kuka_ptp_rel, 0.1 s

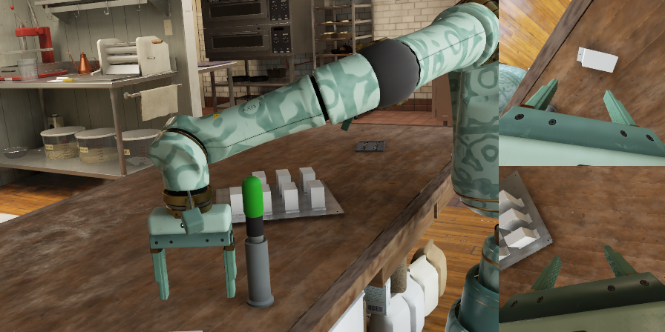R joints 79 63 -82 112 85 -74 -125, 528 -281 154, 41 15 -90, 33 -94 0, 81. L joints 55 83 -64 56 121 -87 -66, 356 706 104, 0 1 -100, 88 47 0, 87. Torso joints 307. Base. Camera -128 1297 476, 52 -82 -25, -85 -52 -7

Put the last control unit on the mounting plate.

R: PTP_REL {A1 -0.20, A2 0.20, A3 0.06, A4 -0.40, A5 0.12, A6 0.53, A7 -0.75}
L: PTP_REL {A1 0.08, A2 0.38, A3 -0.03, A4 1.09, A5 -0.27, A6 -0.04, A7 0.86}
SET_base({forward 0.0, left 14.8, turn_left 0.03})
